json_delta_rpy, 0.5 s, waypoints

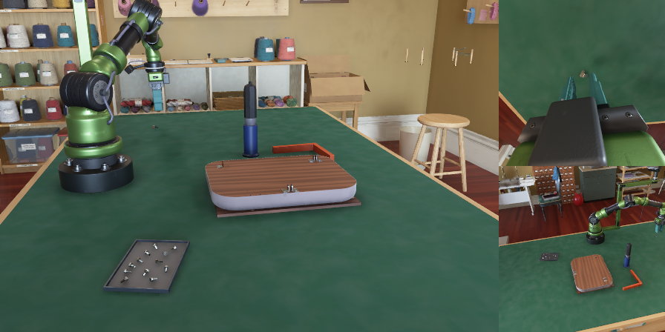R 136 529 77, 2 0 -100, 4 -100 0, 28. Camera 200 -1078 375, 15 94 -32, 99 -16 -1

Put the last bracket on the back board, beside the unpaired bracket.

{"arm": {"position": {"x": -12.4, "y": -2.4, "z": -3.4}, "rotation": {"roll": 1.4, "pitch": -24.3, "yaw": 23.1}}}
